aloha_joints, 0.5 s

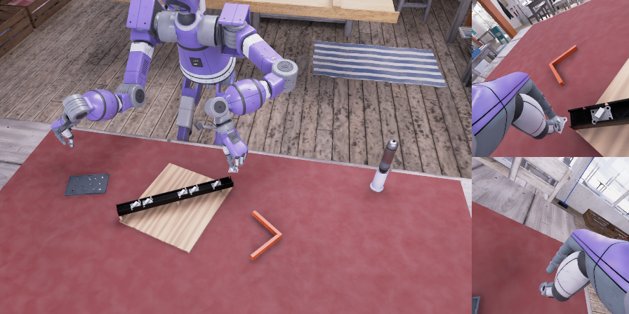R joints 80 -2 15 74 -55 -113 70, 577 -361 95, 0 0 -100, -25 -97 0, 9, tips 15 30 124, 15 64 125, 6 44 74, -10 40 66. L joints 111 51 -86 101 47 -95 102, 579 291 103, 0 0 -100, -60 -80 0, 0, tips 16 -37 124, 16 -55 125, 6 -45 65, -10 -42 57. Torso joints 351. Base. Camera 1507 501 1082, -70 -15 -70, -21 98 -1
[1.940, 0.889, -1.494, 1.754, 0.814, -1.665, 1.774, 0.00, 0.016, -0.037, 0.124, 0.016, -0.055, 0.125, 0.006, -0.045, 0.065, -0.010, -0.042, 0.057, 1.404, -0.029, 0.255, 1.284, -0.956, -1.968, 1.217, 0.10, 0.015, 0.030, 0.124, 0.015, 0.064, 0.125, 0.006, 0.044, 0.074, -0.010, 0.040, 0.066, 0.351, 0.000, 0.000, 0.000]

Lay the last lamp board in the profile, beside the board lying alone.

[1.917, 0.676, -1.459, 1.477, 0.839, -1.851, 2.025, 0.01, 0.017, -0.045, 0.122, 0.017, -0.048, 0.123, 0.006, -0.044, 0.065, -0.010, -0.042, 0.057, 1.403, -0.029, 0.255, 1.285, -0.956, -1.969, 1.217, 0.09, 0.015, 0.030, 0.124, 0.015, 0.063, 0.126, 0.006, 0.043, 0.074, -0.010, 0.040, 0.065, 0.351, 0.000, 0.000, 0.000]
